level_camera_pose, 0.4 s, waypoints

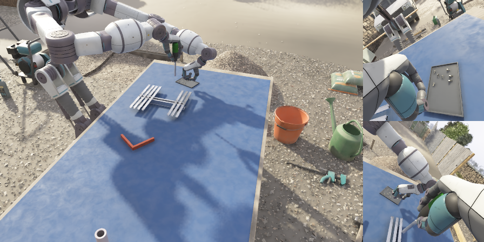R -32 639 1488, 17 98 11, 59 -19 78, 15, tips 22 43 152, 34 74 154, 9 82 154. L 70 922 1735, -3 100 0, 99 3 -13, 0, tips 24 -50 133, 28 -65 135, 9 -54 84. Base. Camera 968, 1 59 81, 100 -2 0
R492660622517598511559481578015t500500500i500500500m500500500 L517731684497600500599503487000t500500500i500500500m500500500 B500500500

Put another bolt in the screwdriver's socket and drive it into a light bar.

R492660622517598511559481578001t501523491i497491497m499486494 L517727683497600500595503530000t500498499i500502499m500500502
